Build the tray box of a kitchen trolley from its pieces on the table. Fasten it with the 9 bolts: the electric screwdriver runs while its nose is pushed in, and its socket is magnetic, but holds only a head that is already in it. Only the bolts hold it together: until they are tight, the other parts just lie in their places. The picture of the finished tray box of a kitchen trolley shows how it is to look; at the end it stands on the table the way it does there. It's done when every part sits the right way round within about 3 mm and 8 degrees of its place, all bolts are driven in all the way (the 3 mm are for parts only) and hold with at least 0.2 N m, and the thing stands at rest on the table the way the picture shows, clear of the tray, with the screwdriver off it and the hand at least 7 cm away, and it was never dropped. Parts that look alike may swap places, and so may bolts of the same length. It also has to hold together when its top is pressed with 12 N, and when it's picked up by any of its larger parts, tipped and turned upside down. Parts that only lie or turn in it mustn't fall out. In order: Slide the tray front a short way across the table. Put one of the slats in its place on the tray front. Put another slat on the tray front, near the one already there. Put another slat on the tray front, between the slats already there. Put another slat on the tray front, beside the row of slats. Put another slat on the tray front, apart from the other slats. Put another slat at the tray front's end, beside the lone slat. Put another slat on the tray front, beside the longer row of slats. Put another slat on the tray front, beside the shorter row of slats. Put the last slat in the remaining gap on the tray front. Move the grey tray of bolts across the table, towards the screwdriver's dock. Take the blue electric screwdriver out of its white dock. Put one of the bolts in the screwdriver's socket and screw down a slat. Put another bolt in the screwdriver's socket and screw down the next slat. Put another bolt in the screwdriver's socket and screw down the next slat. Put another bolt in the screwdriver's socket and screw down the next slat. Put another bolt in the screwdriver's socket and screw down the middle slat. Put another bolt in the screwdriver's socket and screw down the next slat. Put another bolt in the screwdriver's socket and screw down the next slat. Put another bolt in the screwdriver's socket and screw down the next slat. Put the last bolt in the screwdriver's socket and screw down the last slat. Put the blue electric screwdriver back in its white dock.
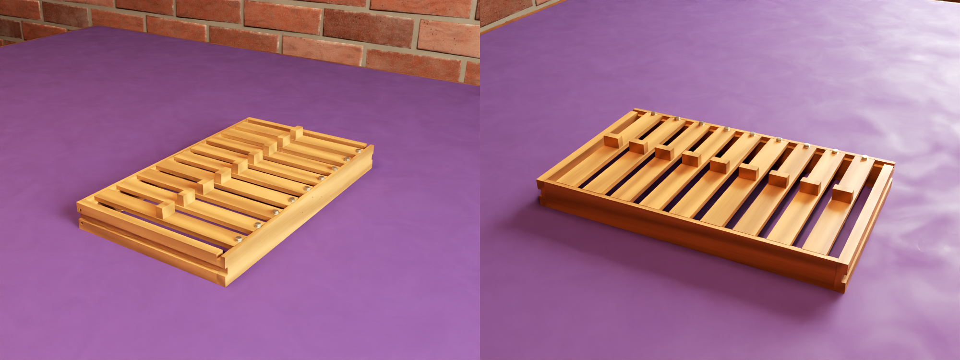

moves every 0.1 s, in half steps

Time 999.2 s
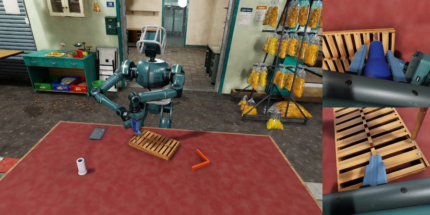C528 R464705534566560454443499418000e373662602 L464680510502600501430501571036e527628546

R499502502 L500476500
R499496502 L501476498
R498488499 L500484500
R494482501504502501500
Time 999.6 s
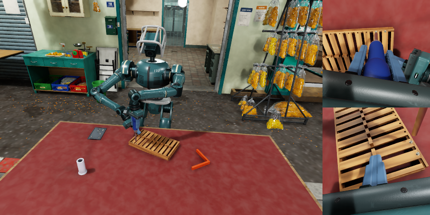C528 R463703534565561455443500418000e372661602 L464676510502600501430501571036e527626546

R484478506510506500500
R466480511522510500514 L499496502500502500500
R447486517535516502510 L497490505500506500500
R433492524545522502500 L491482513500516500500
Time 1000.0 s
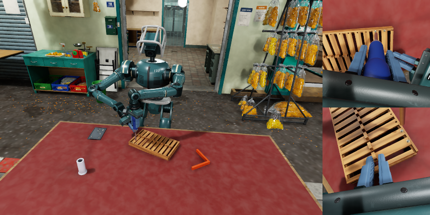C528 R455699536561570461435515425010e368657604 L464675510502600501432501573036e527625546

R421498531551528503500 L483478525500528500500
R411502534554532506500e469460520 L475480534500542500500
R406504535555534508500 L468486544500554500500
R404504534554536510500 L463492550500562500500
